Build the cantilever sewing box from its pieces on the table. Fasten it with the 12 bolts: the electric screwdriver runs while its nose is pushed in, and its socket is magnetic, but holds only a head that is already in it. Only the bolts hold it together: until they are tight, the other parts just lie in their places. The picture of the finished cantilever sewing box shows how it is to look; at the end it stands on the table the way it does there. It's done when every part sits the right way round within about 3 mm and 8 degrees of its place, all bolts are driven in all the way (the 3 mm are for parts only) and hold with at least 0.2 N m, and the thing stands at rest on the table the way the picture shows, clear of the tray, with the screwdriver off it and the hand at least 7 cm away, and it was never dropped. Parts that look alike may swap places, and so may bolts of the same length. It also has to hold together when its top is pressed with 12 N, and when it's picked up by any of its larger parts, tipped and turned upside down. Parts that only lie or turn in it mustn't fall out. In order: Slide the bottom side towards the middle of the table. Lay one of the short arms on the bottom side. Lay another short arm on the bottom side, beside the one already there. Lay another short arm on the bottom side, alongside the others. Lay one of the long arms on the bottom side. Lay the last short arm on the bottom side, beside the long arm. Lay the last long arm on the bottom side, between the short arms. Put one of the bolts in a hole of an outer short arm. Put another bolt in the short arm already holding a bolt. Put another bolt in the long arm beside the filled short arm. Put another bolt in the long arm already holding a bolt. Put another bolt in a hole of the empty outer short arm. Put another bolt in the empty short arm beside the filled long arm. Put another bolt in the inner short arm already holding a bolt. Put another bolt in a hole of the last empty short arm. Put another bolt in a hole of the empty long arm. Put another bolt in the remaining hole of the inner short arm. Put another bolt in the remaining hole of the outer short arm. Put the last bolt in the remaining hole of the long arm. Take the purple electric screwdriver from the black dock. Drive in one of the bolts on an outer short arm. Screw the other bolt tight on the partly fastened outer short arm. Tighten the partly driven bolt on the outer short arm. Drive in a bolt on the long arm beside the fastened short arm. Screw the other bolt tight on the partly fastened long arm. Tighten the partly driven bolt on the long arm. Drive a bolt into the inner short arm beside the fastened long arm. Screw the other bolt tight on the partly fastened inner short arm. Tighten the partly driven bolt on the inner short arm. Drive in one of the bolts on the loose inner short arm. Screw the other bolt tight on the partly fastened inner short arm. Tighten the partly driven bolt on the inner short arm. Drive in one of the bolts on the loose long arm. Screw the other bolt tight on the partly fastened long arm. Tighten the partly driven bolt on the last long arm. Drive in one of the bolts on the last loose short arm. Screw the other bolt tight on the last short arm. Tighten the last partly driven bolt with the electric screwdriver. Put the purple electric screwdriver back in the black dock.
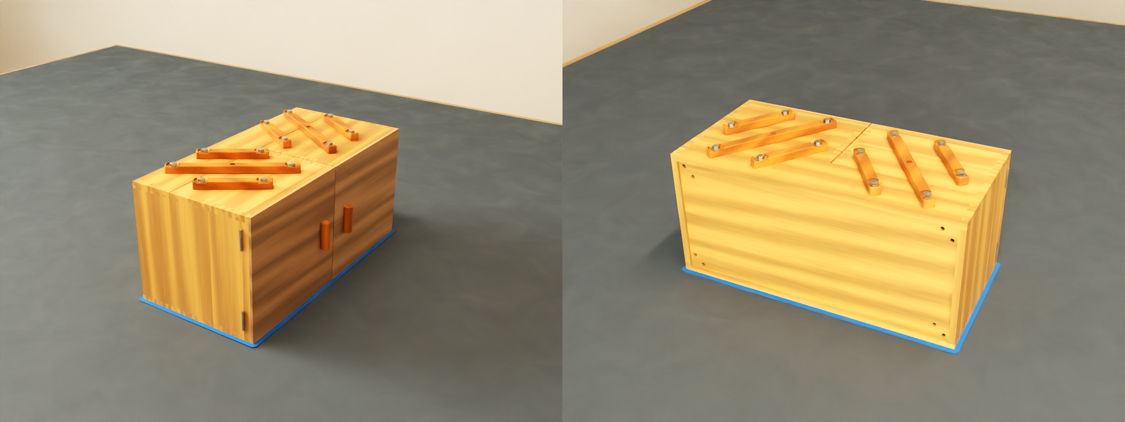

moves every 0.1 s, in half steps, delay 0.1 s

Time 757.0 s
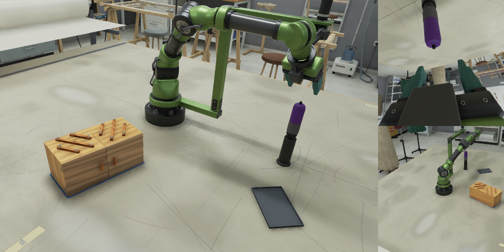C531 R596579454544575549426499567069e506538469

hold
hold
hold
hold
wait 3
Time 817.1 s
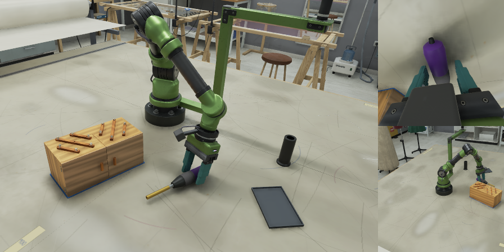C531 R515643421476595481563500422057e476539465

R519486515460500550500
R521488515458500550500
R519494513458500548500
R517496513460500548500e610550494
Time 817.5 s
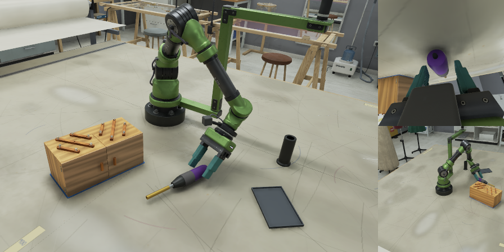C531 R519640424445571455563500422055e500539466

R513498511468500540500e584554490
R510500509477500529500e556548489
R506502506487500517500
hold
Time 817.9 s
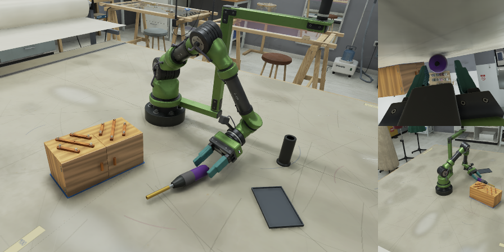C531 R522640426430544443563500422055e518549464

hold
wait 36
R500500500500500500497
R498504502500500500508e496506492
R498508502
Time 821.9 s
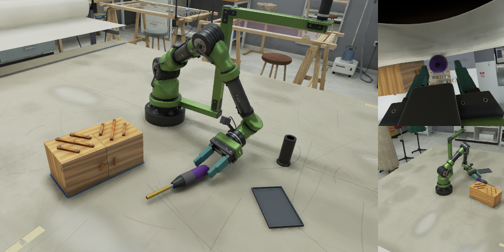C531 R522640426430542443563500422055e520551464

R498510502e493512486
R500510500
R498510500500500500497e493514486
R500508500
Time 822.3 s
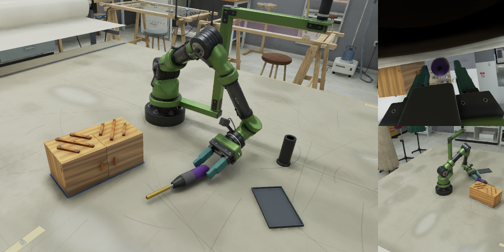C531 R522642426430542443563500422053e519553462

R498508500e491512488
R500506500500500500508
R500504500500500500497
hold
